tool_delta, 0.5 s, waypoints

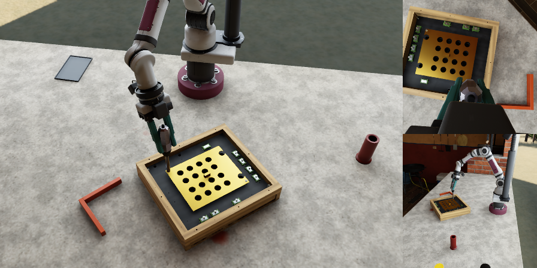R -92 794 697, 21 94 -28, -81 1 -59, 29. Camera 966, 0 73 68, 100 0 0

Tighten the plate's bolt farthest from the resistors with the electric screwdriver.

R499500503500499500471
